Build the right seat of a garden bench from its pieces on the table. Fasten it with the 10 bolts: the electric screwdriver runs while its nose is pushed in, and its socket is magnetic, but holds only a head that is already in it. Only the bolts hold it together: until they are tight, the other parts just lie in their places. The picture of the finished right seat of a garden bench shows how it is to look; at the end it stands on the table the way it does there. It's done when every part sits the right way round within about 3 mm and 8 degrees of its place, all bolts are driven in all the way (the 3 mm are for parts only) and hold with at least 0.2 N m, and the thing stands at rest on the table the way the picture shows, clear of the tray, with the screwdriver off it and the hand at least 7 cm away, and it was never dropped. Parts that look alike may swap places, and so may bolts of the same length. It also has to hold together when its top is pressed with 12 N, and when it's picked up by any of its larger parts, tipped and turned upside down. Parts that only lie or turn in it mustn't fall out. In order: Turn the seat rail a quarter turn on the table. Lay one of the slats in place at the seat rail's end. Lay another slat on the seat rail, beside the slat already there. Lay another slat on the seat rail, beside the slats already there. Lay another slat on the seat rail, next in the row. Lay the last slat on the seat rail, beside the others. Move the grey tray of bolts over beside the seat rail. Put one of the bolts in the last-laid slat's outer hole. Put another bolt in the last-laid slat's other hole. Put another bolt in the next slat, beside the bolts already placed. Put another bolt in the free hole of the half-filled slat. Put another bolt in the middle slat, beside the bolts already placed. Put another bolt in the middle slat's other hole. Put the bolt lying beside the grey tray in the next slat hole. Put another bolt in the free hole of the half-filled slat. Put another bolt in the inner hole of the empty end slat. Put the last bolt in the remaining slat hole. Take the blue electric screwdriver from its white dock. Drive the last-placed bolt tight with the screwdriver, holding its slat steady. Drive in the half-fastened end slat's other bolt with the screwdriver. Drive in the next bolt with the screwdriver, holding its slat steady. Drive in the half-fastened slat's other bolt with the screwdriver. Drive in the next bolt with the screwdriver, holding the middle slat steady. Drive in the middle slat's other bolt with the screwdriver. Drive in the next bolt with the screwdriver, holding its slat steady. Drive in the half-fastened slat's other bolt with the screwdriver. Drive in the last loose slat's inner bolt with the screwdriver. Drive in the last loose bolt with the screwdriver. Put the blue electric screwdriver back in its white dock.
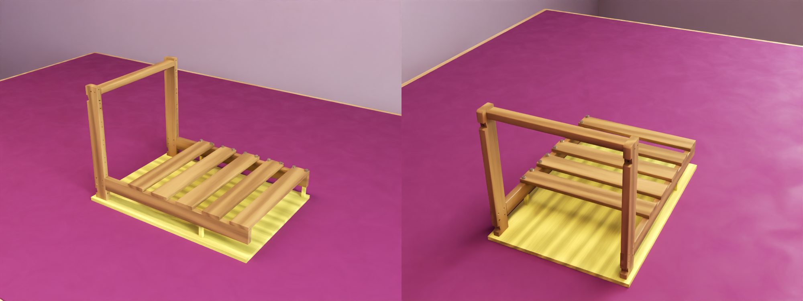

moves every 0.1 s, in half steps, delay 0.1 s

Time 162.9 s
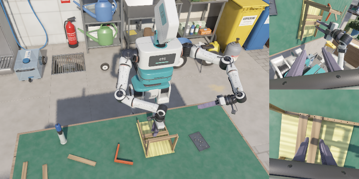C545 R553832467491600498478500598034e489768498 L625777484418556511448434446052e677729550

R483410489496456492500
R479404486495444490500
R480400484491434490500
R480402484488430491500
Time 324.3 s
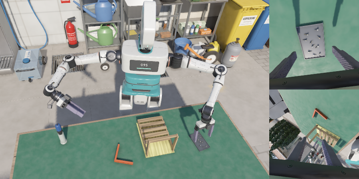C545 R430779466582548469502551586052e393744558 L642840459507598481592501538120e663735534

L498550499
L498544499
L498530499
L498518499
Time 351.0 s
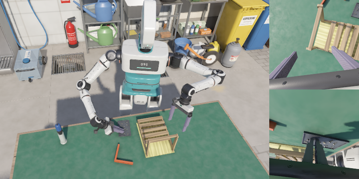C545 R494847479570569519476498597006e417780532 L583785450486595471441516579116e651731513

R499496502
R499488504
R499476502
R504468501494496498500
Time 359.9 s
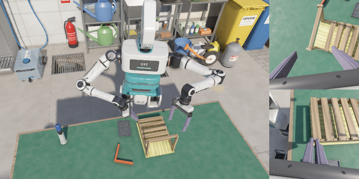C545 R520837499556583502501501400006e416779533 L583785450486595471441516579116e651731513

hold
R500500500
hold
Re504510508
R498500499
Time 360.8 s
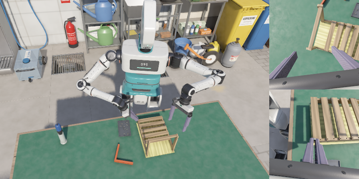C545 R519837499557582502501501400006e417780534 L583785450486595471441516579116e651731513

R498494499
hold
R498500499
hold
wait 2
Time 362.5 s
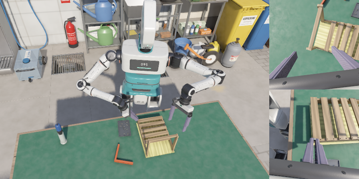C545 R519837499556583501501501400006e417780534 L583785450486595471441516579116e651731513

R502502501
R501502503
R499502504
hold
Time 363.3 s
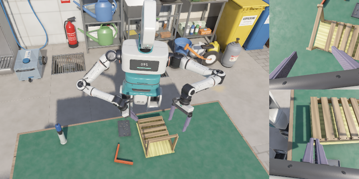C545 R519837499556583501501501400006e416780534 L583785450486595471441516579116e651731513

hold
R501502498
hold
R500500500
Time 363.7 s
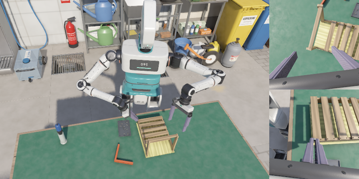C545 R519838499556583502501501400006e417781534 L583785450486595471441516579116e651731513

R499500502
hold
hold
hold
Re504510506
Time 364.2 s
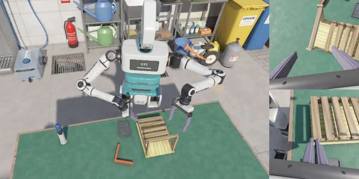C545 R519838499556583501501501400006e417781534 L583785450486595471441516579116e651731513

hold
R501500498
R501502498
R501504498
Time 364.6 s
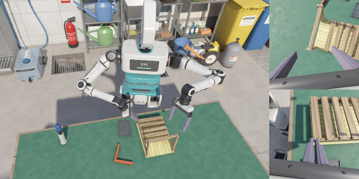C545 R519838499556583501501501400006e417782535 L583785450486595471441516579116e651731513

hold
R500502500
hold
hold
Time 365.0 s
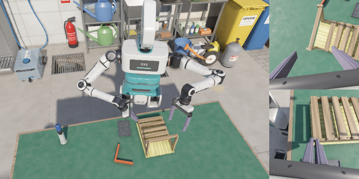C545 R519838499556583502501501400006e417782535 L583785450486595471441516579116e651731513

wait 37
R501500498500500500514
R501500498500500500505
hold
hold
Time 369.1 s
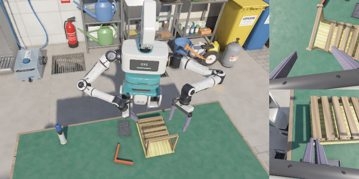C545 R519838499556583502501501400006e417782535 L583785450486595471441516579116e651731513

hold
hold
hold
hold
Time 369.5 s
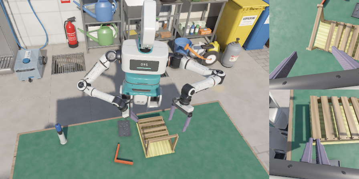C545 R519838498556583501501501400011e417782535 L583785450486595471441516579116e651731513

hold
hold
hold
R499494502
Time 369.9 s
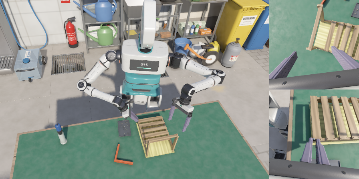C545 R519838498556583502501501400011e417782535 L583785450486595471441516579116e651731513

R497488501
R496478499501500503500
R494470498499500508500
R485460499500500517500
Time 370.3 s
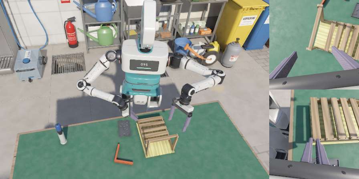C545 R519835498555584502501501400011e417781534 L583785450486595471441516579116e651731513

R475454499501500526500
R465456498502500537500
R456466499502502548500
R450478497501502551500
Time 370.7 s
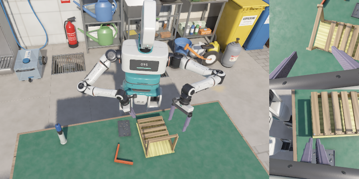C545 R512825498534594502500502400011e420777525 L583785450486595471441516579116e651731513

R448490496500502553500
R445506499502502554500e551466436
R445522499502502554500e548454439
R447540500500502553500e551460448
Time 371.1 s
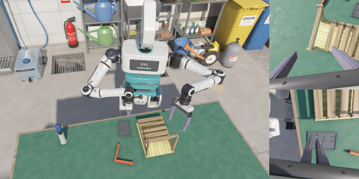C545 R501824498494600502497502400011e431771510 L583785450486595471441516579116e651731513

R451552499499502549500e554470456
R458556498498502540500e551476465
R467554497499502532500e546480472
R479548499499500521500e537484480
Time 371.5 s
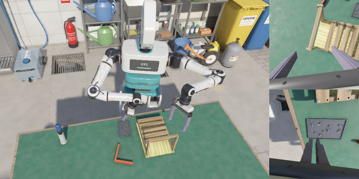C545 R491835497461592501495500400011e442764500 L583785450486595471441516579116e651731513

R490536498498500510500e524488487
R496524499e512490491
R500514500
R499506502
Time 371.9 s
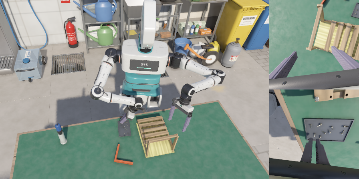C545 R488842497454589501495498400011e448761497 L583785450486595471441516579116e651731513

hold
hold
hold
hold
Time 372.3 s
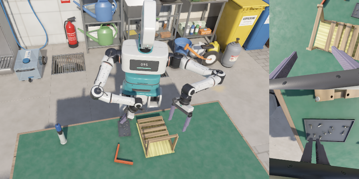C545 R488842497454589501495499400011e448761497 L583785450486595471441516579116e651731513

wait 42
R500502500502500507500e520492492
R501504498502500513500
R503510499500500523500e568492482
R502514501502498535500e600490481
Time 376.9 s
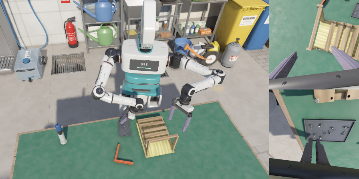C545 R489843497450586501495499400011e452760496 L583785450486595471441516579116e651731513

R503512497500498536500
R503512497500500530500e580510502
R500510500500500517500
R499508497500500506500e525494501
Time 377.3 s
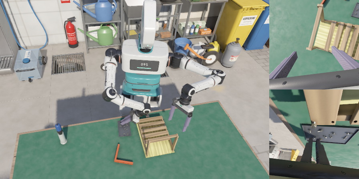C545 R489846497429571502496499400011e472761494 L583785450486595471441516579116e651731513

R498508499
R499504502
hold
R500502500500500500489
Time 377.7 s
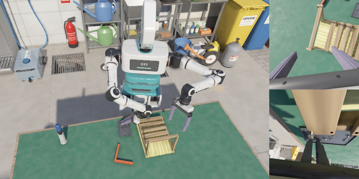C545 R489847497427569502496499400011e476760494 L583785450486595471441516579116e651731513

hold
hold
hold
hold
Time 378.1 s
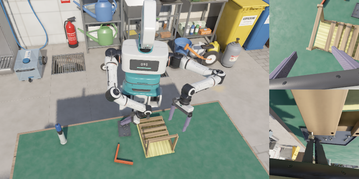C545 R489847497427568502496499400006e476760494 L583785450486595471441516579116e651731513

R500498500
R500492500
R500480500
R503472499501500498500
R507468498501498492500
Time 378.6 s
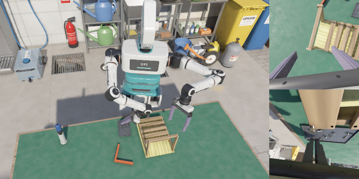C545 R490844497428569502496499400006e475759493 L583785450486595471441516579116e651731513

R513468500503498486500
R519474501504500476500
R528480499507500464500
R536486496508498456500
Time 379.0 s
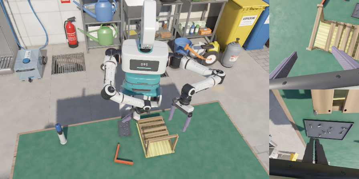C545 R493838497439579503497501400006e469753491 L583785450486595471441516579116e651731513

R540490495507496451500
R542490496508496450500
R541486498506496449500
R540484495504496448500
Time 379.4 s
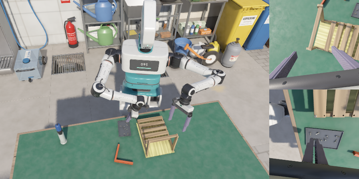C545 R501835496472596506502507400006e452748492 L583785450486595471441516579116e651731513

R541484494504494448500
R543482494503494450500
R544478497503496450500
R544478497502496448500
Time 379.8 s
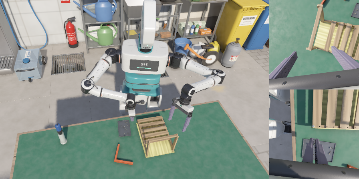C545 R511832495511599508509507401006e434748499 L583785450486595471441516579116e651731513

R543478499499496449500
R537482497499496455500
R532492495499498461500
R523506496499498472500
